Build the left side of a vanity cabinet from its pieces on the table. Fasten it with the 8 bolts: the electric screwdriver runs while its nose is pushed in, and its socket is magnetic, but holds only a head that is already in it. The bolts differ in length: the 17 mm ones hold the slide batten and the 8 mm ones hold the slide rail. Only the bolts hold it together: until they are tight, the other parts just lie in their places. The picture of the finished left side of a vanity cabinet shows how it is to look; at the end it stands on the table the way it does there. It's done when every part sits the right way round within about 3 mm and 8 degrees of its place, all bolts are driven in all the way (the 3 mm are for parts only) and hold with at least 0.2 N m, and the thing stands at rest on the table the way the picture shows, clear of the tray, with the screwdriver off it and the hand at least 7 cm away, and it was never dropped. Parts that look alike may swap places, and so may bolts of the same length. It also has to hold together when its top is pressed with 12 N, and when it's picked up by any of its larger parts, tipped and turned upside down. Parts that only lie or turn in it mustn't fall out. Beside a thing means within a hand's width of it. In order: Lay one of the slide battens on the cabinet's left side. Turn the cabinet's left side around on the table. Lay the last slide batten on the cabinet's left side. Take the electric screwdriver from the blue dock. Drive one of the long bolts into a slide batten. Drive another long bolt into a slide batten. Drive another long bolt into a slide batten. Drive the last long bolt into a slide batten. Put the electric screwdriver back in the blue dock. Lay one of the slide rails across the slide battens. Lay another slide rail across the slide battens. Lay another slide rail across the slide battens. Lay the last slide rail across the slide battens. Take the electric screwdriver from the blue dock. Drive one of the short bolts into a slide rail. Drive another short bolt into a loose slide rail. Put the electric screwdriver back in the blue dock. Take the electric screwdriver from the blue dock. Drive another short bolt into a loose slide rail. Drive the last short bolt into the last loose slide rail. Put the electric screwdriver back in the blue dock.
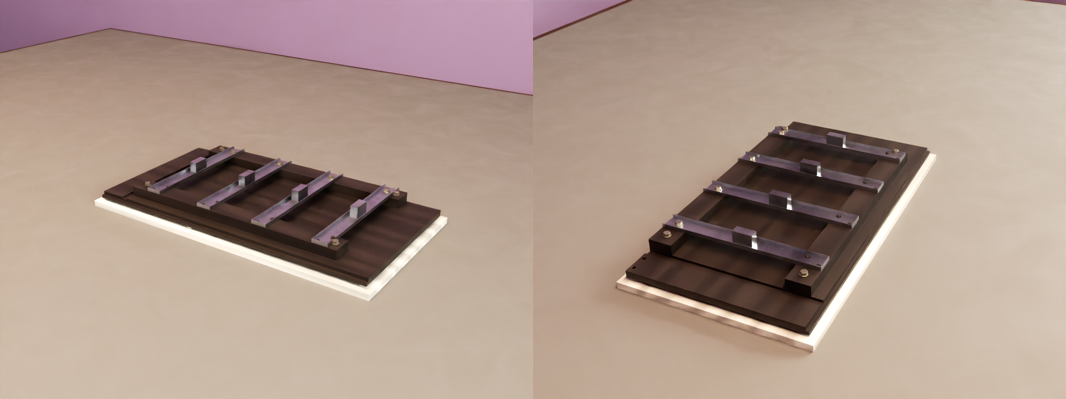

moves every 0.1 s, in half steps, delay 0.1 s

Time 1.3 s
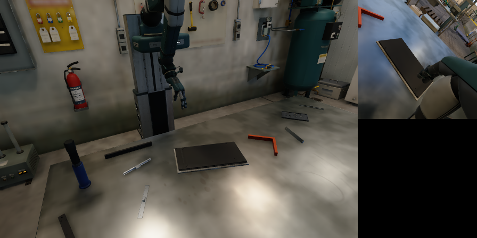C528 R496601492501600500543500410096t515488623i521606624m504606625e499470478

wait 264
Rm500499500
Ri498500500m500485500
Ri496500500m500453485
Ri495500500m501445465
Rm502457453
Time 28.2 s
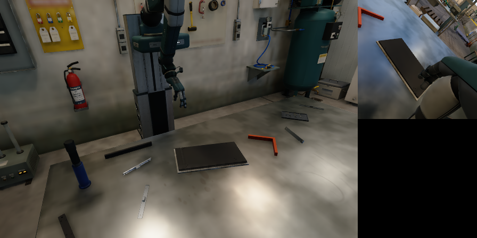C528 R496601492501600500543500410081t515488623i518606624m504563612e499470478

Ri498500500m502481463
hold
hold
hold
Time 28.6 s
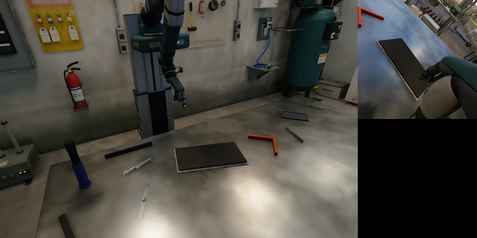C528 R496601492501600500543500410072t515488623i516605624m506544575e499470478

hold
R503498492t500510501i499490501
R511494473t500511501i499489501
R521490453t500513501i500487501
R532488432t500510497i500487491
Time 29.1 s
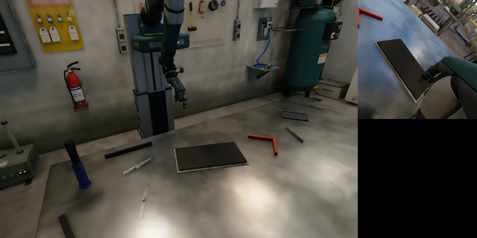C528 R499599485500600500543500410053t515500624i515592625m506544575e498466479

R538486418t500512490i500487486
R537484411t501513483i501489483
R531478411500502500500t500510485i501491489
R527466415t501509490i501497495
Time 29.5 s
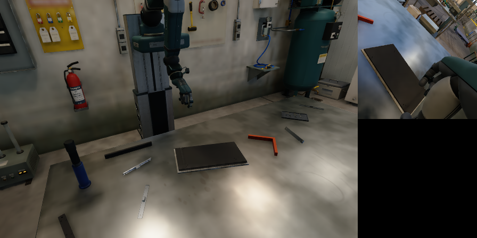C528 R506597469500600500542500409032t516514610i516577608m506544575e495456483

R524452417500502500500t500504496i501497499
R521440420500504500500t500503499i500498500
R515430426i500497500m500500499
R505420438500504500500t500506499i501493498m500500497
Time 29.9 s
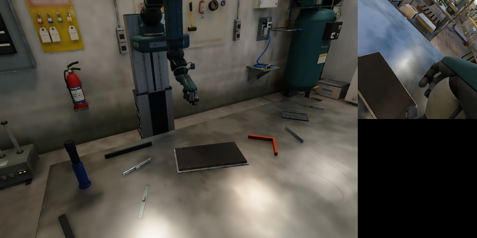C528 R510585452500600500540501408025t516519606i516574607m506544575e490444488

R498414448500506500500t501511498i502490497
R495416453499506499500t501509498i501492498m500500497
R493418457t500497501i499505502m500500502
R493420460500504500500
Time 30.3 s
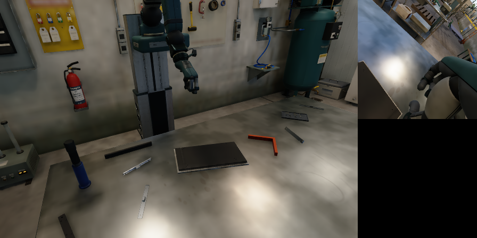C528 R510565441500600500536500407016t517525605i517569606m506544573e484432497

R493426466500504500500
R492442474500504500500
R495462483
R497482491
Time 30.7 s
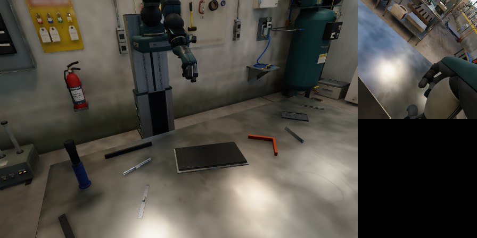C528 R508555437500600500534500406023t516521607i516573608m506544574e480426504

hold
hold
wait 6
R500502500
R500510500e500510500
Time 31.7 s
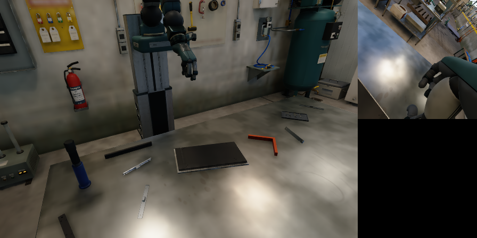C528 R508554436500600500534500406023t516521607i516573608m506544574e480425504

R500518500e500520500
R500528500e499530501
R500536500e499538501
R500546500e499546501
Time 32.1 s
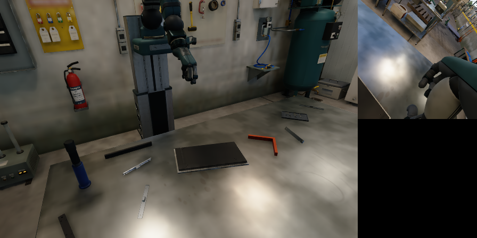C528 R508560436500600500534500406023t516521607i516573608m506544574e480431504

R500552500e499554501
R500560500e499562501
R500566500e498568504
R499570499e497576508
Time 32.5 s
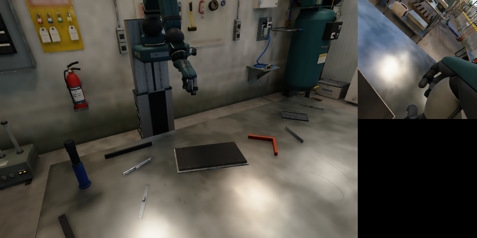C528 R508574436500600500534500406023t516521607i516573608m506544574e480442502

R499576499e494584514
R500578500e492590521
R500580500e489596529
R500578500e486602538
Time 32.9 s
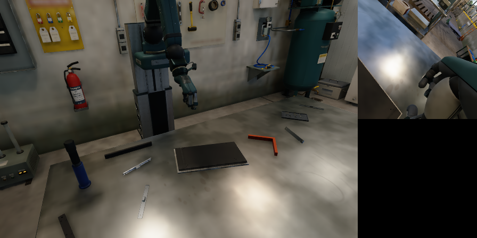C528 R508588436500600500534500406023t516521607i516573608m506544574e482456498

R500578500e483604546
R500574500e480606554
R500570500e477606563
R501564499e475604570
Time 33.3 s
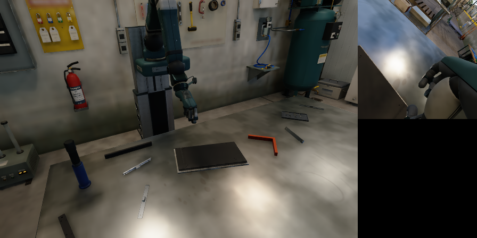C528 R508605436500600500534500406023t516521607i516573608m506544574e483470495

R500558500e472600575
R499552499e470594580
R499544499e469588581
R501534499e470578582
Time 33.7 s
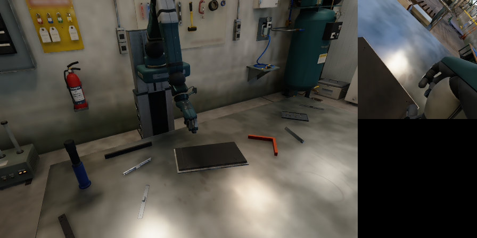C528 R508614436500600500534500406023t516521607i516573608m506544574e483480494

R501524499e470566580
R500514500e473556574
Re475544567
Re478534556
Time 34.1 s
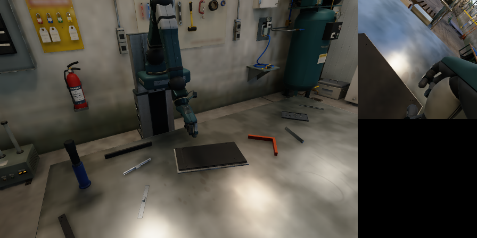C528 R508618436500600500534500406023t516521607i516573608m506544574e482486499

Re484526542
Re489518529
hold
hold
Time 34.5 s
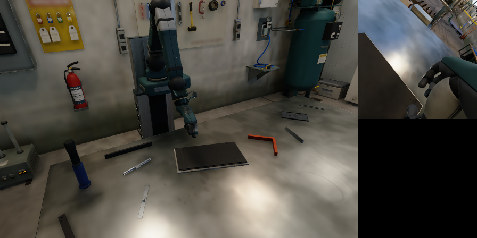C528 R508617436500600500534500406023t516521607i516573608m506544574e480489504

hold
hold
hold
hold
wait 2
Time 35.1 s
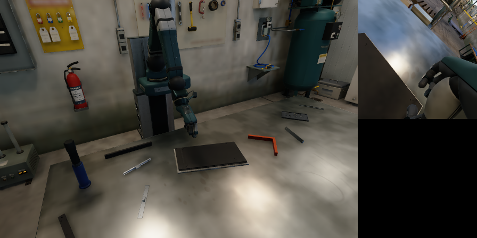C528 R508618436500600500534500406023t516521607i516573608m506544574e480489504

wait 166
R500494500
R500474500
R493452501500502500500
R473440500503506500500
